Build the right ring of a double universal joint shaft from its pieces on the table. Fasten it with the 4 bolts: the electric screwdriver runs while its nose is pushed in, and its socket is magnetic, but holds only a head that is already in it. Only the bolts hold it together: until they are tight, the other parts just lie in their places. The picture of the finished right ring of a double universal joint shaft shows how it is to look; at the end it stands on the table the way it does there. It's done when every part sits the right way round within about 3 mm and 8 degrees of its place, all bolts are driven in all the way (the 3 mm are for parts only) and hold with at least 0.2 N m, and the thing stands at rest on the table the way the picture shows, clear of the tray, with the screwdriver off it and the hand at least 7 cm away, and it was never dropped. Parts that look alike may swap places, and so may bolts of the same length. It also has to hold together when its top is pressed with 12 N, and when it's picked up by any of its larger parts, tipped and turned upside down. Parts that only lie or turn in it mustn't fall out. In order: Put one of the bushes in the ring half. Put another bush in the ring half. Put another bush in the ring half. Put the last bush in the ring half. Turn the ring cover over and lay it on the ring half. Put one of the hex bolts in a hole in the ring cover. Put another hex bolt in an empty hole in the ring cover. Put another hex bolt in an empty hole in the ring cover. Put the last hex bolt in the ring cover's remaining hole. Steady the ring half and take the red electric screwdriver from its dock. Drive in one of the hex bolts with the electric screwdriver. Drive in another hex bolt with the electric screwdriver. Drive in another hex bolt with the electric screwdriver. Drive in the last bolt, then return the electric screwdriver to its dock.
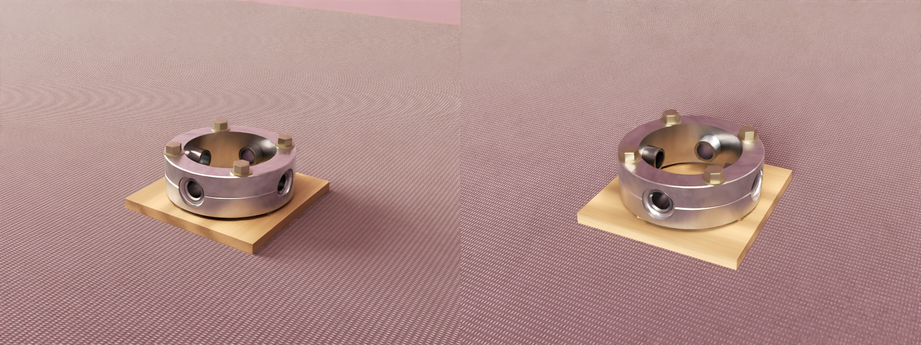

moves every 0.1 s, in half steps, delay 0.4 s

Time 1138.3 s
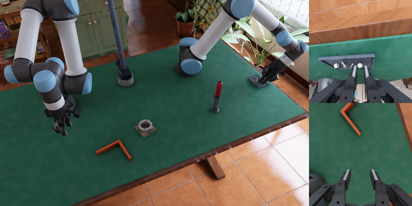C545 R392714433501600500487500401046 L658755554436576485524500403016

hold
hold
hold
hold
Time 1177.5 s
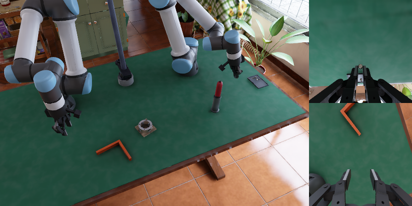C545 R392714433500600500487500401046 L611738550524597507471501596011

L407490458495494512500
L407490456495492510500
L408492455496492508500
L408494455497492505500
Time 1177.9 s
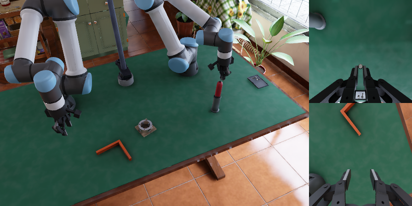C545 R392714433500600500487500401046 L589736543508600503465500594011

L409496451499492504500
L410494448499494504500
L409494445497494505500
L411494444496492508500
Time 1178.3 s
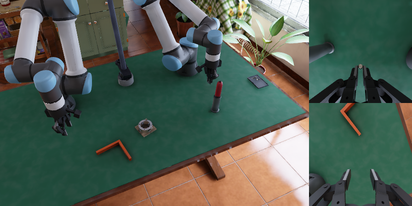C545 R392714433500600500487500401046 L569734533502600500460501592011

L411496442495492510500
L412496440492492513500
L414500439490492516500
L416502438489494518500
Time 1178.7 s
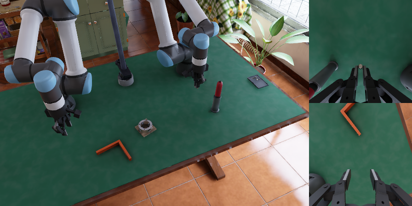C545 R392714433500600500487500401046 L549732523500600500455500589011

L416504434486494521500
L417506430483492526500
L422508426480492529500
L425510423479494532500
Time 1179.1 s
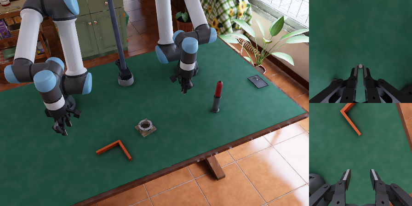C545 R392714433500600500487500401046 L529732510493600496450500587011

L427508422477494534500
L428504424477492532500
L428504424477492532500
L434512431478494530500
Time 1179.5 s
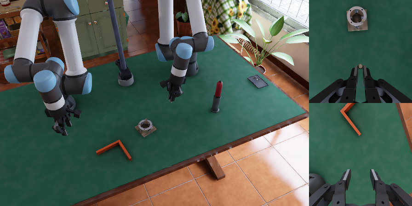C545 R392714433500600500487500401046 L512733495477596484445500584011

L448528447481494525500
L468538464486496517500
L486536481
L496528493497500503500
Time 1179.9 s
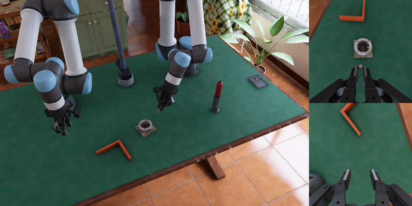C545 R392714433500600500487500401046 L496734479457585469441500581011

L499516498
hold
hold
hold
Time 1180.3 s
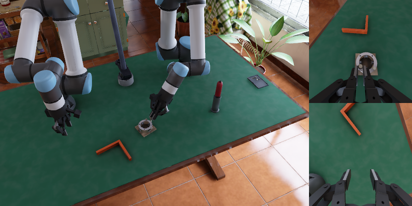C545 R392714433501600500487500401046 L488740471449576461439500579011

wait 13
L500502500
L500508500503500501500
L500514500504500505500
L500518500504500505500
L500516500503500503500
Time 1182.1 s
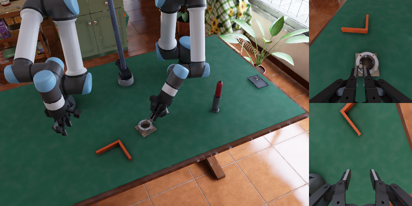C545 R392714433501600500487500401046 L488742471448576460439500579011

L500512500
L500508500
L497506499
L499504498
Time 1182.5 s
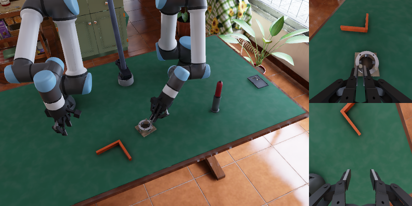C545 R392714433501600500487500401046 L488745471446575462439497579011

hold
L502504499
L503504501
L503504503
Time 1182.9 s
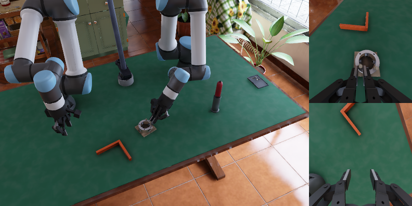C545 R392714433501600500487500401046 L488746471446575462439496579011

L501502504
hold
L498500501
L497500499
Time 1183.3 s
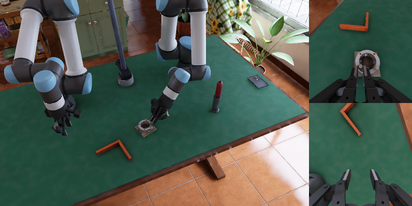C545 R392714433501600500487500401046 L488747471446575462439496579011

L497500499
L497500497
hold
hold
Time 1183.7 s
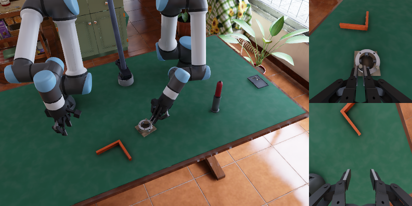C545 R392714433501600500487500401046 L488747471446575462439496579011

L500500500
hold
L502502499
hold
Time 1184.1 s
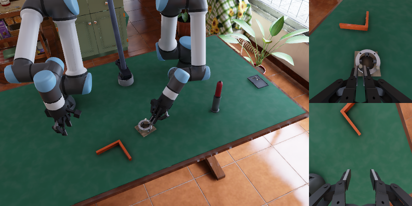C545 R392714433501600500487500401046 L488747471446575462439496579011

hold
hold
hold
hold
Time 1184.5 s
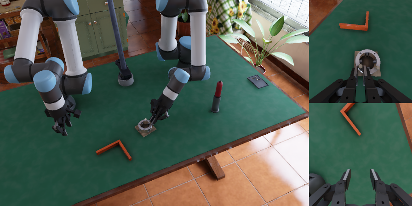C545 R392714433501600500487500401046 L488747471446575462439496579011

hold
L500502500
L500504500
L500506500
L500506500
L500506500
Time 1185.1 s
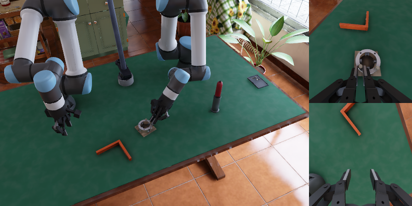C545 R392714433501600500487500401046 L488747471446575462439496579011

hold
L500502500500500500514
L500500500500500500508
hold
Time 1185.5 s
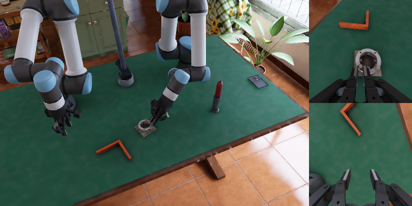C545 R392714433501600500487500401046 L488749471446575462439496579011

hold
L500496500
L498488501
L501476502
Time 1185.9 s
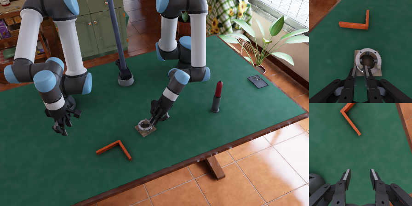C545 R392714433501600500487500401046 L488749471446575462439496579019

L506460506
L509456508
L508464504
L504480501
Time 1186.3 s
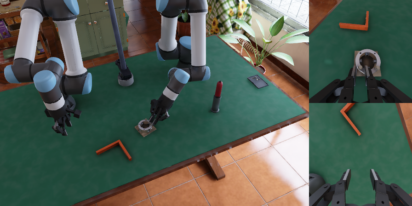C545 R392714433501600500487500401046 L488747471446575462439496579019

L501492502
hold
hold
hold
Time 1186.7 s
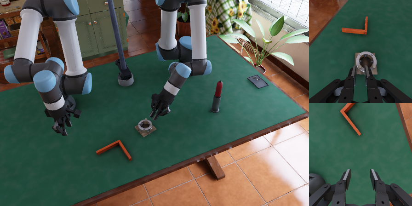C545 R392714433501600500487500401046 L489739472446575462439496579019

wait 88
L502500499501500497500
L509498508503500495500
L518494517504500492500
L536492535510502486500
L552492551515504481500
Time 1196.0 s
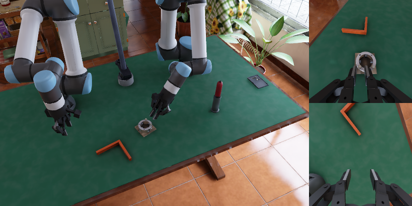C545 R392714433501600500487500401046 L489739472446575462439496579019

L562490564517504474500
L569490573520504469500
L572490576523504466500
L574490575523504466500
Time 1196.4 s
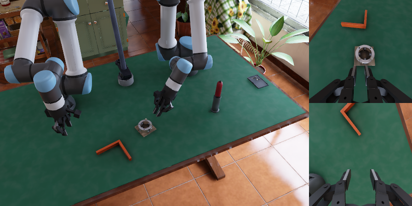C545 R392714433501600500487500401046 L495737478452581467440497580019

L574488575520504469500
L576490575518504471500
L582492573517504474500
L585494570516506476500
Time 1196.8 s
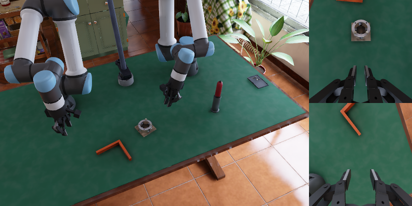C545 R392714433501600500487500401046 L510735494470593480441499581019

L587496565513506481500
L588498560510504484500
L590498560508504487500
L591498555507504489500
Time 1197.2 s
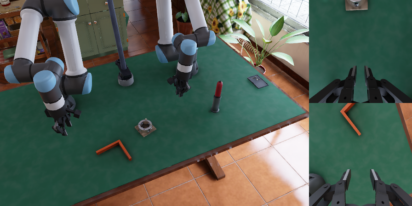C545 R392714433501600500487500401046 L528733510488599492444500583019

L592498553505504494500
L593498550503504495500
L591500549503504495500
L596500552503504497500
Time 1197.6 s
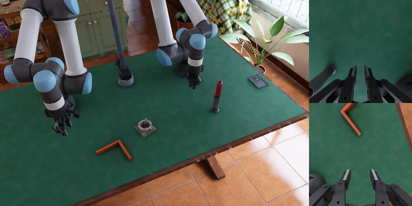C545 R392714433501600500487500401046 L547733523498600498447501585019

L598500551503504497500
L599502549504504492500
L598504545505504490500
L600506544507506489500
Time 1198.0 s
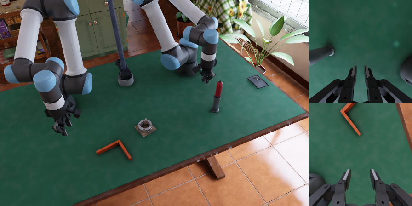C545 R392714433501600500487500401046 L567733535500600499450501586019

L600508540508506485500
L602510537509504481500
L603510535512504477500
L606510532513504475500
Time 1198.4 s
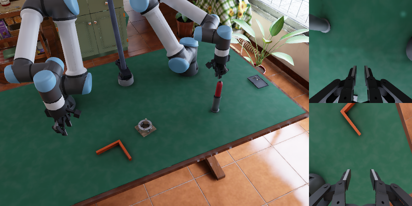C545 R392714433501600500487500401046 L588733546504600501452500588019

L607510527513504469500
L606512523516504464500
L605514521516504464500
L607514521516504464500
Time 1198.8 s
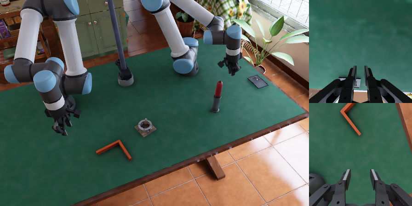C545 R392714433501600500487500401046 L610735554516598508456500590019

L605512521515504462500
L599514521515504462500
L579528517512504471500
L551542509508502479500
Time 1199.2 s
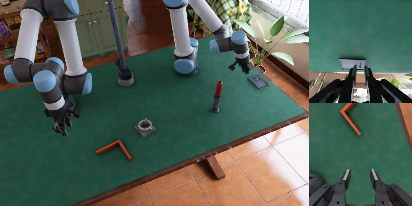C545 R392714433501600500487500401046 L633738559539590518459500591019

L526540502
L508532500
hold
L499506498
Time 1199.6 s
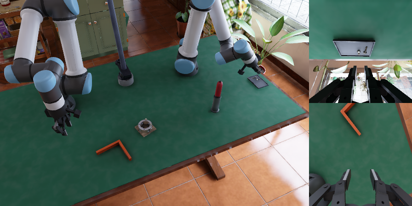C545 R392714433501600500487500401046 L652743563558578525461500592019

hold
L500502500
hold
hold
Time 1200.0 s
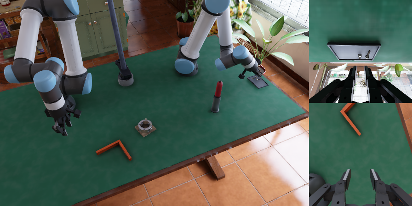C545 R392714433501600500487500401046 L654748564560575526461500592019

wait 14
L500502500
L501506497
L501514497
L501522497
L500526500
